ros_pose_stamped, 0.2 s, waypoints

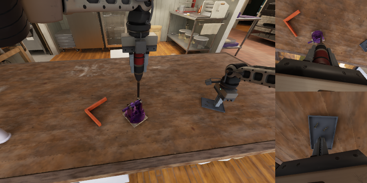R 488 -502 18, -2 -5 -100, 97 -24 -1, 2. L 501 -64 260, 1 0 -100, 1 -100 0, 37. Base. Camera 125 -11 469, 75 -10 -65, -13 -99 0
right_pose: {position: {x: 0.4880, y: -0.5016, z: 0.0179}, orientation: {x: 0.787, y: 0.617, z: -0.022, w: 0.014}}
right_gripper: {position: 0.0017}
left_pose: {position: {x: 0.5006, y: -0.0641, z: 0.2602}, orientation: {x: -1.000, y: -0.003, z: -0.005, w: 0.001}}
left_gripper: {position: 0.0367}
base: {forward: 0.0000, left: 0.0000, turn_left: 0.000}

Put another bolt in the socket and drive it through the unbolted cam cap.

right_pose: {position: {x: 0.4855, y: -0.4897, z: 0.0369}, orientation: {x: 0.787, y: 0.617, z: -0.007, w: -0.001}}
right_gripper: {position: 0.0000}
left_pose: {position: {x: 0.4794, y: -0.0643, z: 0.2752}, orientation: {x: -1.000, y: -0.003, z: -0.006, w: 0.001}}
left_gripper: {position: 0.0000}
base: {forward: 0.0001, left: -0.0001, turn_left: 0.000}
